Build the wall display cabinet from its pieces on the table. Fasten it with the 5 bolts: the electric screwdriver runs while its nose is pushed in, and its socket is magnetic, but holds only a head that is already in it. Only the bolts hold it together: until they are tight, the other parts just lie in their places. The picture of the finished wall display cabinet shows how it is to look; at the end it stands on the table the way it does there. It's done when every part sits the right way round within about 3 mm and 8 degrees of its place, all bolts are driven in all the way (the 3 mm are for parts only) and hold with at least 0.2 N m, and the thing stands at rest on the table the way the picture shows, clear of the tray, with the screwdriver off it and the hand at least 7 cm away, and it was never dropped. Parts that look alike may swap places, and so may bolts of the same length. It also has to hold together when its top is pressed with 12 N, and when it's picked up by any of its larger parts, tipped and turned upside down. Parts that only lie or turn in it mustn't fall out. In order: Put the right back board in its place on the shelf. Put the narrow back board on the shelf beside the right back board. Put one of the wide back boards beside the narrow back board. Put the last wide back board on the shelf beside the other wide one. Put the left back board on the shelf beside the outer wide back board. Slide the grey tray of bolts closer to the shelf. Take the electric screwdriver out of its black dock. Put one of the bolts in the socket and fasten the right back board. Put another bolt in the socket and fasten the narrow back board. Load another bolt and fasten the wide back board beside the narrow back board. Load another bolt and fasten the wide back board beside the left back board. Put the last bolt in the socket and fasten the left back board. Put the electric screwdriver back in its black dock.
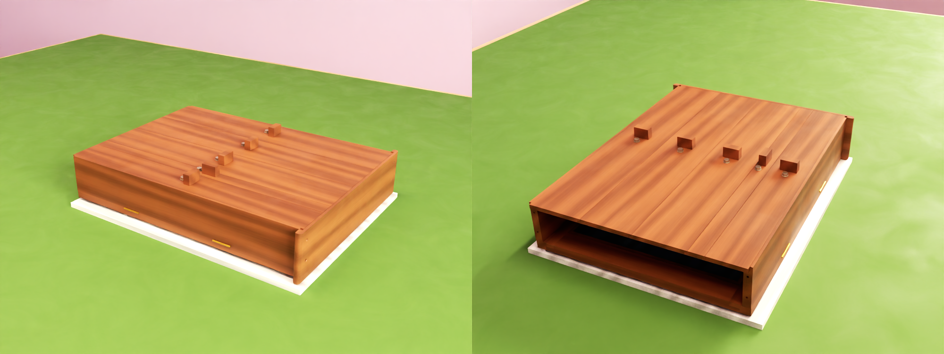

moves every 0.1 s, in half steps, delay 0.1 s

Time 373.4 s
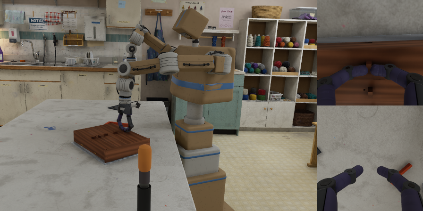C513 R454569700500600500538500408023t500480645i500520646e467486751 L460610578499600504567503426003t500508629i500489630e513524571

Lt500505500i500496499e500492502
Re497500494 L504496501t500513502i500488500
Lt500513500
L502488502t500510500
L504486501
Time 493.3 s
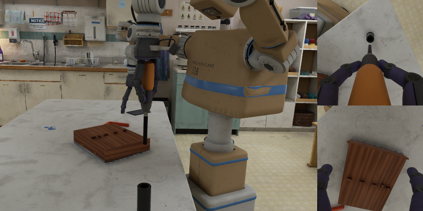C513 R473567547500600500442500419126t500426646i500574647e462489595 L492534429500600501455501410024t500520646i500479646e548462428

hold
hold
L503494504
hold
hold
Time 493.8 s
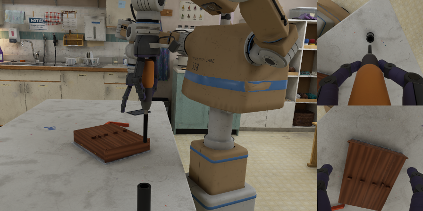C513 R473567547500600500442500419126t500425646i500574647e461488594 L492533429501600501456501410024t500520646i500479646e548461427

hold
hold
B500498498
B498490492
B494478483
B491466474
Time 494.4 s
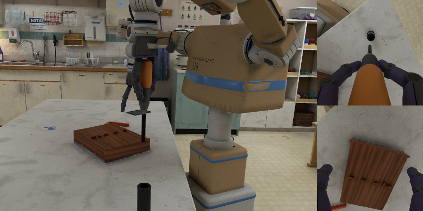C513 R473567550500600500441500420126t500426646i500574647e461488597 L490534431500600501454501411024t500520646i500479646e546461429

B489456466
B486448459
B485444455
B485445456
B486447459
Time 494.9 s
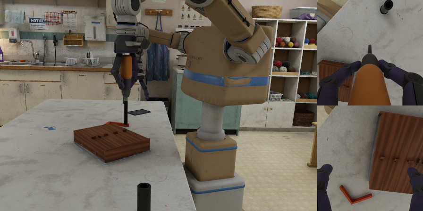C513 R472567590500600500430500429126t500425646i500574647e467488635 L472533471501600500442501418024t500520646i500479646e530461457

L506496497 B488454464
B490462470
B494475480
R503496493 B497488491
B500490493
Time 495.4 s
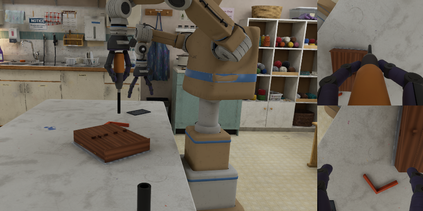C513 R476567620500600499423500436126t500425646i500574647e476488667 L463533502501600500434500425024t500520646i500479646e517461484

B501481485
B501467473
B501454462
B501445456
B501441452
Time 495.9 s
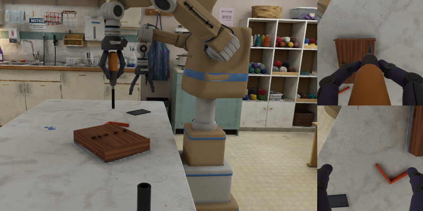C513 R477567643500600500417500444126t500425646i500574647e481488689 L453533526501600500427501431024t500520646i500479646e507461502

B501441451
B501444454
B501452462
B501465471
B500478482
